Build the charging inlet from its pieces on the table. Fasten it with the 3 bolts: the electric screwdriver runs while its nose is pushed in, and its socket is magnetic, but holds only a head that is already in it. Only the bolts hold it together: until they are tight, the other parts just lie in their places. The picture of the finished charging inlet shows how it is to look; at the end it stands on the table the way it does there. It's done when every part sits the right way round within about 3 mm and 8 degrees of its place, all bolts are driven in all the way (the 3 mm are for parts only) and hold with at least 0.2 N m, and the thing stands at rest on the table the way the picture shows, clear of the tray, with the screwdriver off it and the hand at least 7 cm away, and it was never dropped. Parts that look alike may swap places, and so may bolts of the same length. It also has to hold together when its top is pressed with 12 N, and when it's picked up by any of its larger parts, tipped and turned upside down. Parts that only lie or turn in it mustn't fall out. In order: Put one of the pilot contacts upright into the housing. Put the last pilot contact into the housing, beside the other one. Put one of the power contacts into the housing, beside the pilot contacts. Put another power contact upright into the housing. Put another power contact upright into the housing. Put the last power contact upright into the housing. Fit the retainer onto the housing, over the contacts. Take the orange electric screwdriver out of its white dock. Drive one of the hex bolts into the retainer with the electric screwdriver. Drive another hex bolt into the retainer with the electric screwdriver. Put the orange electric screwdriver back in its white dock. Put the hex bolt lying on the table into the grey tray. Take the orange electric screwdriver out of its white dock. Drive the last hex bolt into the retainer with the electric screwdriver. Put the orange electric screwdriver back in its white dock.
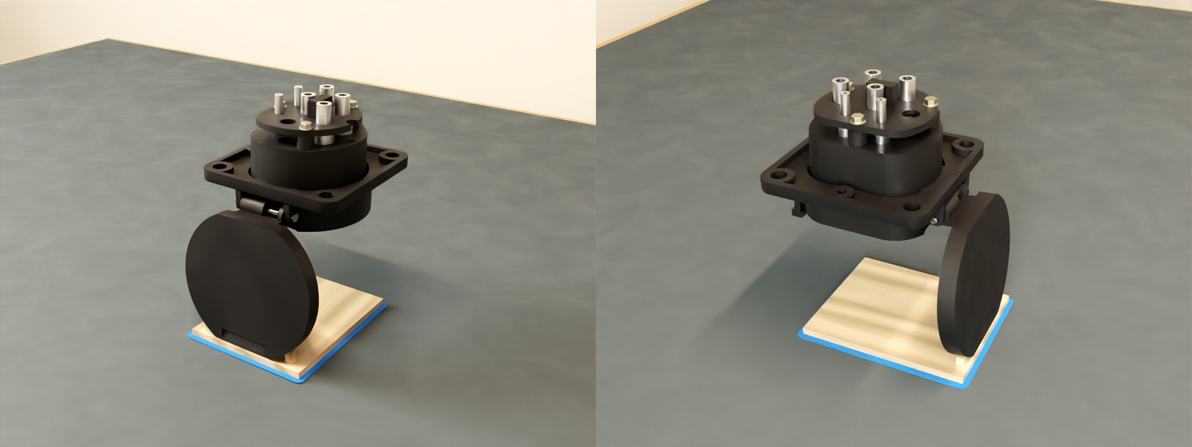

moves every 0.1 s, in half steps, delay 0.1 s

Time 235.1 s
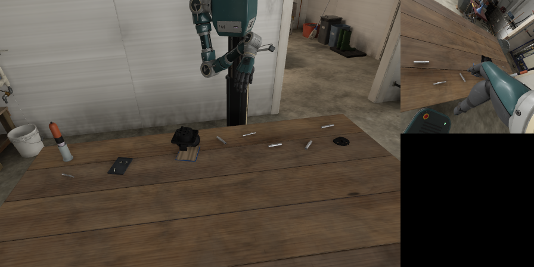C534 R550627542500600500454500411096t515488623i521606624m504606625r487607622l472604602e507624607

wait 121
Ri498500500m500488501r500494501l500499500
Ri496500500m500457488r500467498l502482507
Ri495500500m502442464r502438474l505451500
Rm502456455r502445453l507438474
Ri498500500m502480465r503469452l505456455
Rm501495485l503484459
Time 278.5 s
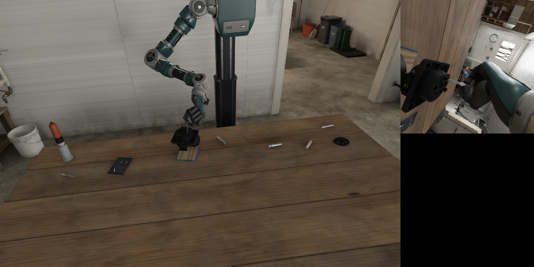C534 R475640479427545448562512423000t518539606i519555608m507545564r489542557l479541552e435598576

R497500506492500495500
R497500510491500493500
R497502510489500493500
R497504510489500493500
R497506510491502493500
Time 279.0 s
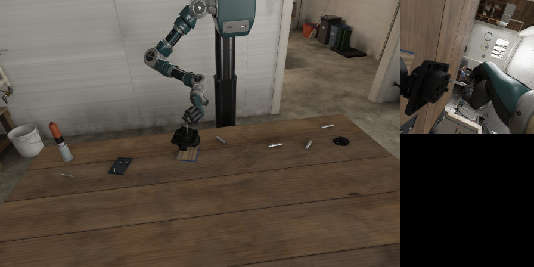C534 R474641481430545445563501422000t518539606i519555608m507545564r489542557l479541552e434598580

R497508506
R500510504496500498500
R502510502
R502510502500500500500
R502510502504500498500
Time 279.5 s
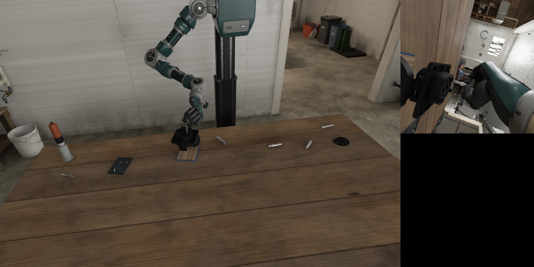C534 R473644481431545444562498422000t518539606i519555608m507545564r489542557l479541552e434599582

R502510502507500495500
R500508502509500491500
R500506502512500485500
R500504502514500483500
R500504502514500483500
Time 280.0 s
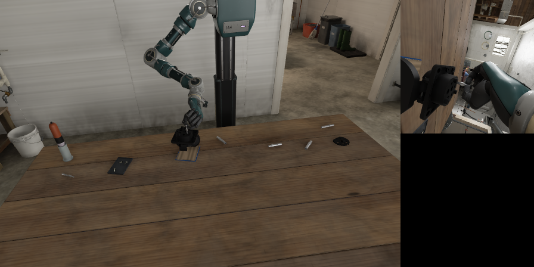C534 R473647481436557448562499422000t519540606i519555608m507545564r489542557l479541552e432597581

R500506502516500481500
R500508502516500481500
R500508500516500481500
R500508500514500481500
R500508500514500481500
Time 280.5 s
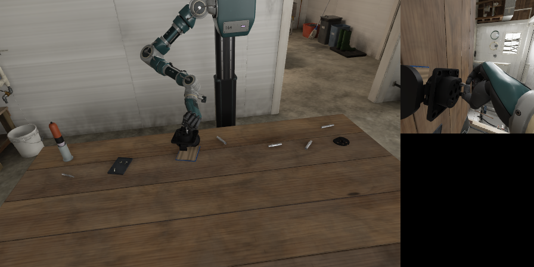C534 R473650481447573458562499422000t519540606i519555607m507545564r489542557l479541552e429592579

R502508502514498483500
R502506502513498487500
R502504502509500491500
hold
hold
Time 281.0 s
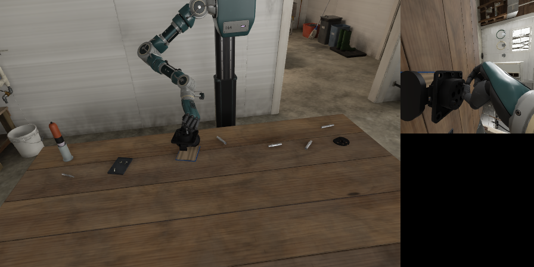C534 R474651482455582464562500422000t519540606i519555607m507545564r489542557l479541552e427589577

hold
hold
Rt500503499
hold
hold
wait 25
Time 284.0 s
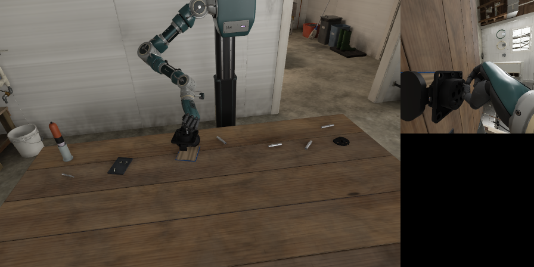C534 R474651482455582464562500422000t518540606i519555607m507545564r489542557l479541552e427589577

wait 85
Rt500501499i500499499
Rt500499500i500501500
R502498502
Rt500498500i500502500
Rt500497500i500503500
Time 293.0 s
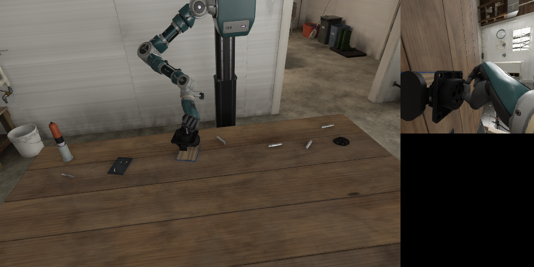C534 R474652482455582465562500422000t518539606i519556607m507545564r489542557l479541552e427589577

Rt500496500m500499503r500500502l500499502
R502498502i499502500m500499505r500499504l500499504
Rm500500506l500499503
R502496502t499499501m500500506l501498503
R502492502m500500502r500500502l501498503
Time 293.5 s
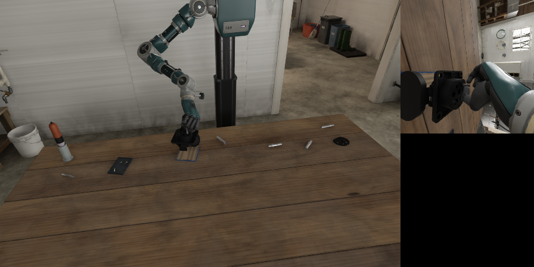C534 R474651482455582465562500422002t518535606i518560607m507544571r490541561l478540556e427589577

R502482500m499500502
R502472500t500498500i500502500m499500502r500500502
R498462500502496500500t500496500i499503501m500500502r500500502l500500501
R492456501504490498500m500500502r500500502
R488458501508484499500t500498500i500502500r500500502l500501501
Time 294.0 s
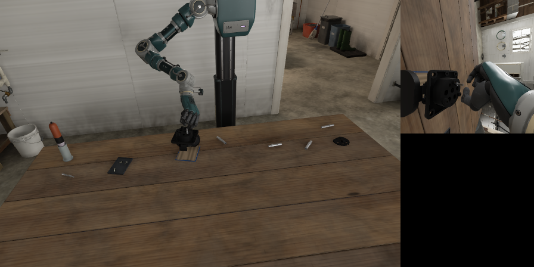C534 R473644481457583464565501424007t517531607i518562608m506544574r490541564l479538558e424583576

R488466501512480501500
R492478501518478506500r500499501l500501501
R494488501519474510500
R496496502519474514500
R498498502519474516500
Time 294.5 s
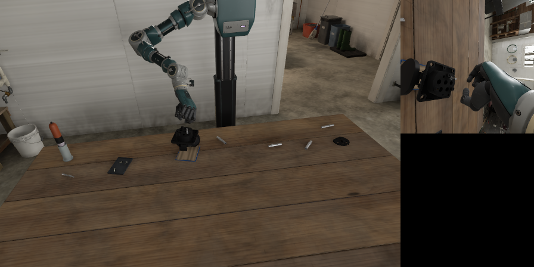C534 R470639481458585467579516440008t517531607i518563608m506544574r490540566l478539560e420573571

R498500502519474516500
R496500504515474514500
R496500504511476507500
R494498503508476499500
R492498503505472492500
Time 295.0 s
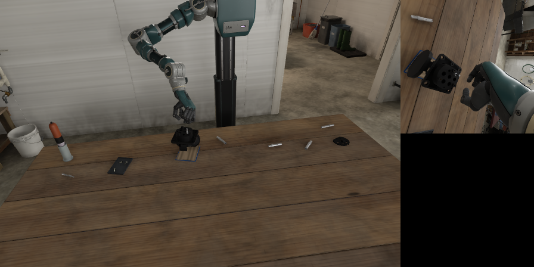C534 R469639481458585468588529463008t517531607i518563608m506544574r490540566l478539560e421570568

R490500503503472486500
R490500501504472482500
R490500501504472480500
R490498501504472480500
R492498503506472482500
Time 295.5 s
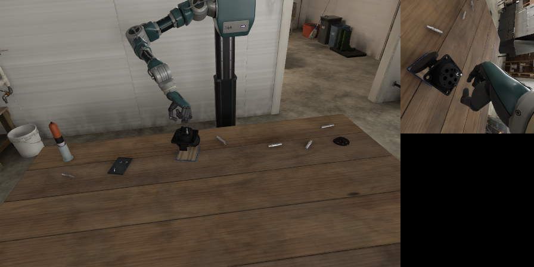C534 R466639481481591463598516488008t517531607i518563608m506544574r490540566l478539560e419567569

R492498503506470482500
R494500501508470483500
R492500501509468487500
R492498501509468489500
R492498501511466493500e522514464
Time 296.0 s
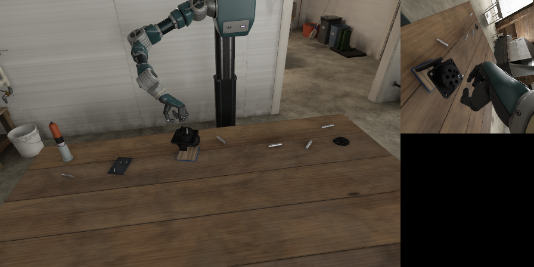C534 R464640481504595468599502517008t517531607i518563608m506544574r490540566l478539560e422572566

R492498501510466499500
R490498501510464503500
R490500503510464505500
R492498503508468505500
R492498501508472505500
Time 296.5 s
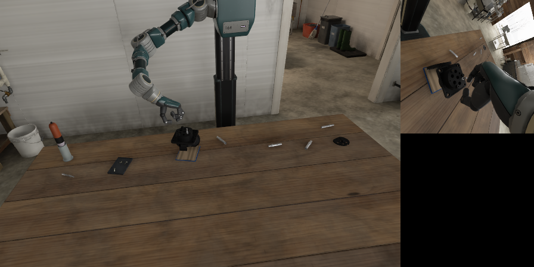C534 R462640481511597478588500547008t517531607i518563608m506544574r490540566l478539560e428574555

R494498501506480503500
R498498502504486502500
R500498504
hold
hold
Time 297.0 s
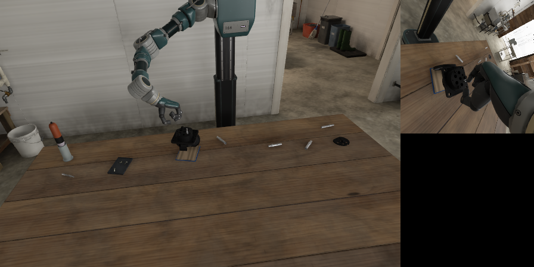C534 R460640482512598483583500556008t517531607i518563608m506544574r490540566l478539560e431574551

hold
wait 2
B499498501
B498495502
B497492503
B496489505
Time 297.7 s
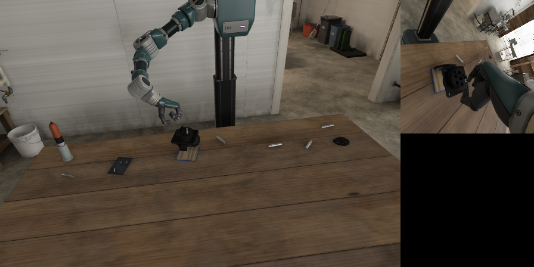C534 R460640482512598483582500557008t517531607i518563608m506544574r490540566l478539560e430574551

B495486506
B493483508
B492481509
B491478510
B491475511
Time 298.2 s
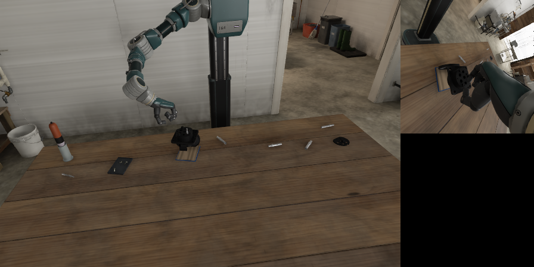C534 R454640482513598483581500559008t517531607i518563608m506544574r490540566l478539560e422574551

B490472512
B489470513
B488468515
B487465516
B486463517
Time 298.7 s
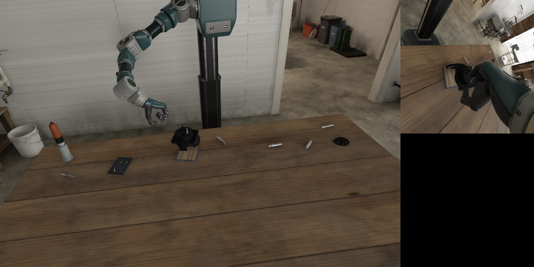C534 R444640482514598484578500563008t517531607i518563608m506544574r490540566l478539560e409574549

B485461517
B485459518
B484457519
B483455520
B483453521
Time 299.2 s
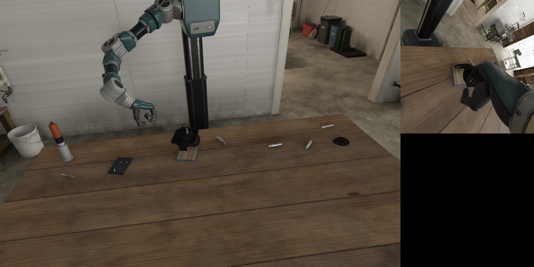C534 R430640481515598485573500568008t517531607i518563608m506544574r490540566l478539560e391574546

B483452522
B482451522
B481450522
B481449523
B481448523
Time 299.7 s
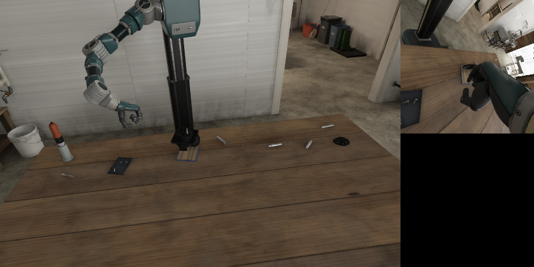C534 R414640480516598486567500574008t517531607i518563608m506544574r490540566l478539560e370574541

B481448524
B481447524
B481447524
B480447523
B480447523
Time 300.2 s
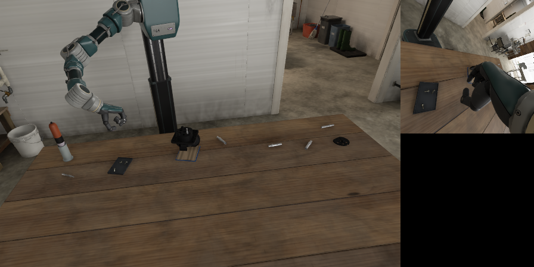C534 R398640476517598488560500580008t517531607i518563608m506544574r490540566l478539560e348574533

B481447524
B481448524
B481448523
B481449523
B482450523
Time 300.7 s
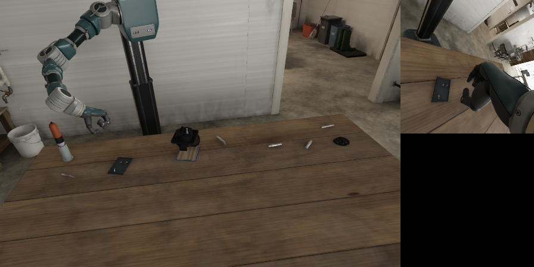C534 R382640471518598489553500585008t517531607i518563608m506544574r490540566l478539560e327574523

B482451522
B483452521
B483454520
B483456520
B484458519
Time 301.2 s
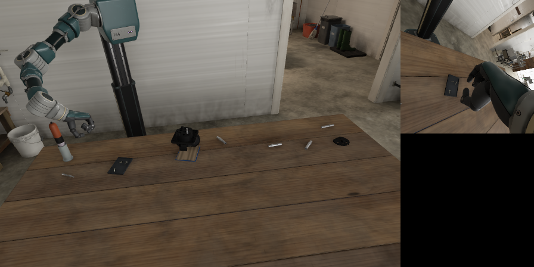C534 R367640465519598490547500589008t517531607i518563608m506544574r490540566l478539560e309574513

B485459519
B486461517
B486463517
B487465515
B488468515
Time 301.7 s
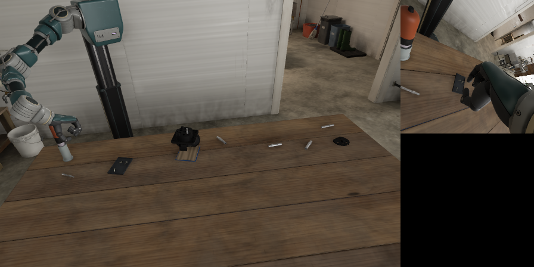C534 R356640460520598492541500591008t517531607i518563608m506544574r490540566l478539560e295574504

B489471513
B490473512
B490475511
B491478510
B493481509
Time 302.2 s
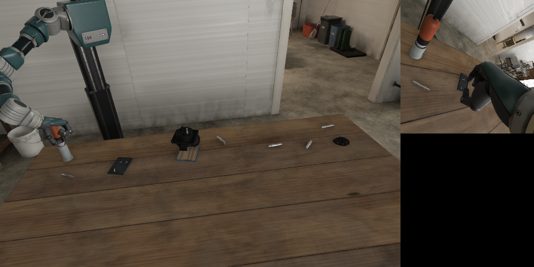C534 R349640456520598493537500593008t517531607i518563608m506544574r490540566l478539560e285574497

B494484507
B495487506
B496490505
B497493503
B498496502
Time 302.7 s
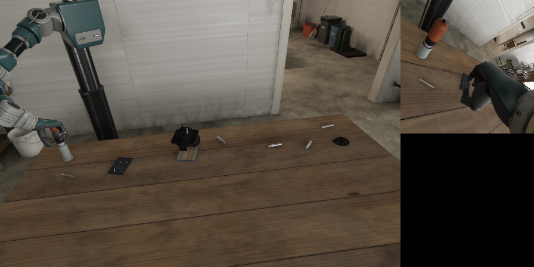C534 R345640454520598493535500594008t517531607i518563608m506544574r490540566l478539560e281574494

hold
hold
hold
hold
hold
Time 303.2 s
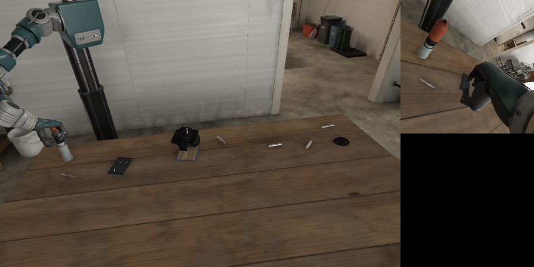C534 R345640454520598493535500594008t517531607i518563608m506544574r490540566l478539560e281574494

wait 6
R500502504
R500510504e504514498
R500524504e504528498
R500536502e504542498
R500546502e504550498
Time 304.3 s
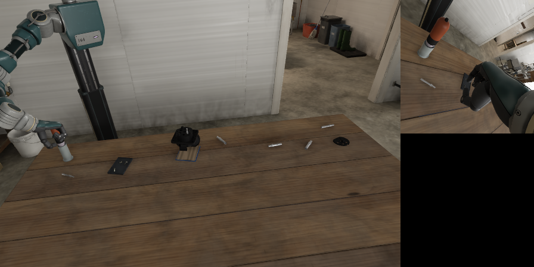C534 R345643454520598493535500594008t517531607i518563608m506544574r490540566l478539560e281579494

R502556504e502560498
R502564504e502568498
R500568504e500572496
R500568502e497574494
R500566502e495574491
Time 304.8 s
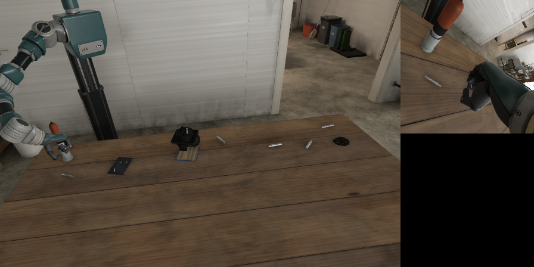C534 R345660454520598493535500594008t517531607i518563608m506544574r490540566l478539560e282596495

R502560504e491572489
R500552502e487564487
R500542502e485556484
R502530502e485544484
R502518502e485532484
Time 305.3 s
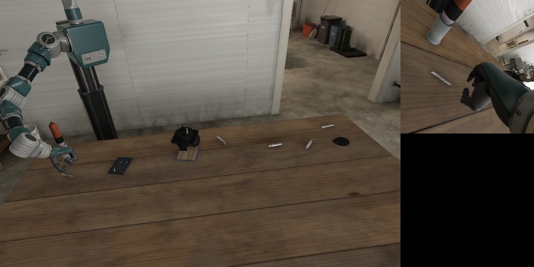C534 R345675454520598493535500594008t517531607i518563608m506544574r490540566l478539560e283609495

Re489518487
hold
hold
R500498504
hold
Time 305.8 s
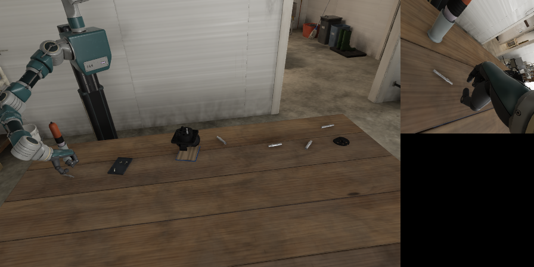C534 R345676454520598493535500594008t517531607i518563608m506544574r490540566l478539560e281611494

hold
hold
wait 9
R498504504
R495512506
R491526511
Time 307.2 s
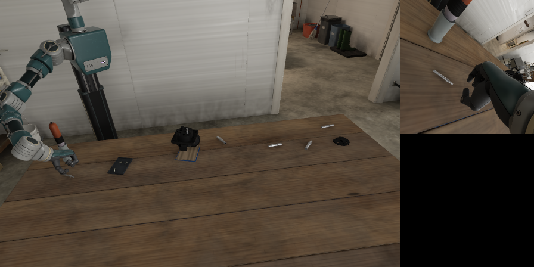C534 R345677454520598493535500594008t517531607i518563608m506544574r490540566l478539560e281611494

R486536515
R484542515
R485540511
R491534507
R497526506
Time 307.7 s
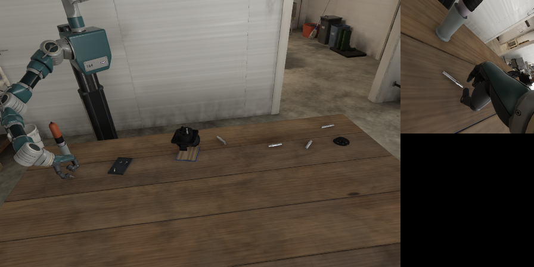C534 R341687456520598493535500594008t517531607i518563608m506544574r490540566l478539560e280615496

R500518504
R500510504
R500504504
hold
hold
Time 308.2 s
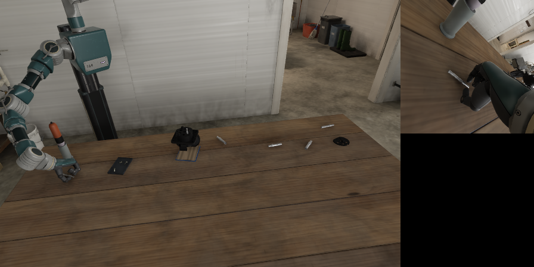C534 R341691457520598493535500594008t517531607i518563608m506544574r490540566l478539560e281616496

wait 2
R502500502
hold
R500502502
hold
R500502504t500502500i500499500
Rt500503499i500498499m500500499l500500499
Rt500505498i500496499m500500497r500500497l500500497
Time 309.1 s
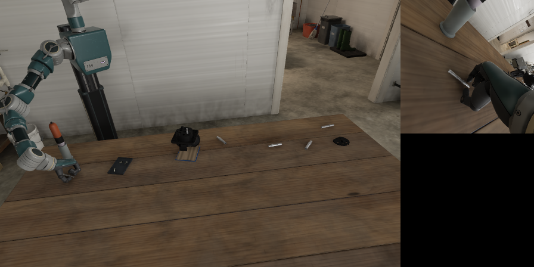C534 R341691457520598493535500594007t517532606i518563607m506544574r490540566l478539560e282617496

R500502502t501506497i501494498l501500497
R500502502t501505498m500500497r500500497
Rt501504499i501496499m500500497r500500497l501501498
R498502502t500501500i500498500m500500497l501501498
Rt500502500i500497500m500500497r500500497l500500498
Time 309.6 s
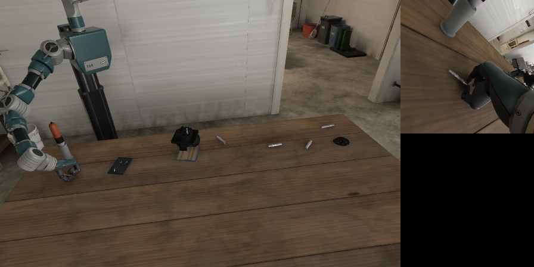C534 R342692457520598493535500594000t518539604i519558605m506544570r490540562l479540556e282617496

Rt500502499m500500497r500501497l500500498
Rt500503499i501496499m500500497l500500498
Rt500503499i501496499m500500497r500501497l500501498
Ri501495499m500500497l500501498
Rm500501498r500501498
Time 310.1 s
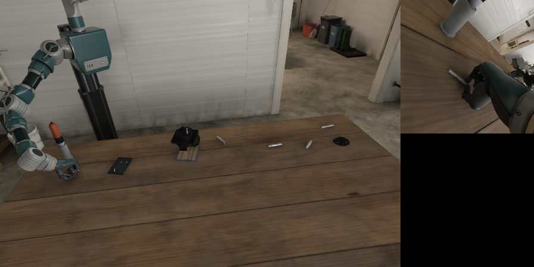C534 R342691457520598493535499594000t518540604i519557606m506544565r490541558l478541552e282617496

Rt500503499m500501498l500501499
R498502500t500504499r500501499
Ri500495499r500502499
hold
hold
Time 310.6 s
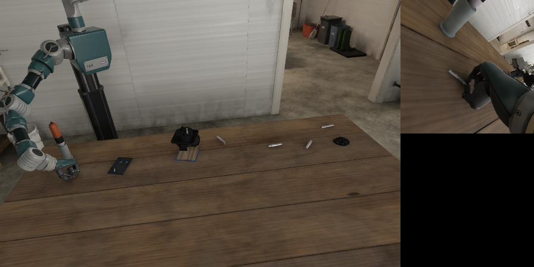C534 R341691457520598493535499594000t518540605i519556606m506545563r490543556l478542551e282617496

Rt501504498i501494498
Ri501495498
R498498502t500502499i500497499
R498492502t500501500i500498500
R498486502i500499500m500500501r500499501
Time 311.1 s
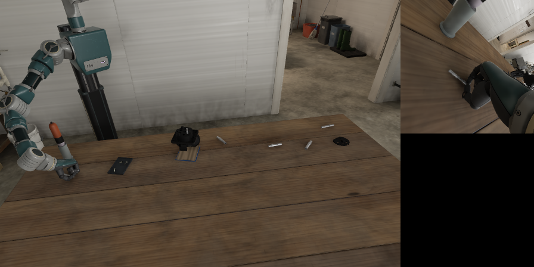C534 R341691457520598493535500594000t518541605i519555606m506545562r490543556l478542551e281616496

R500480504i500499500m500500502r500499502l501499501
R497476506t500501500m500499503r500499503l501499502
R495476508i500499500m500499504r500499503l501499503
R491476505
R491476505m500500503r500499502l500499502
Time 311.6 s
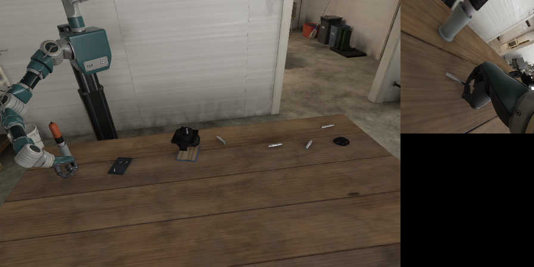C534 R340686457520598493535500594000t518540606i519555607m506544566r490542559l479541554e278614496

R491476505
R491480507m500500502r500500502l500500501
R491486507l500500501
R493490505m500500502r500500501
hold
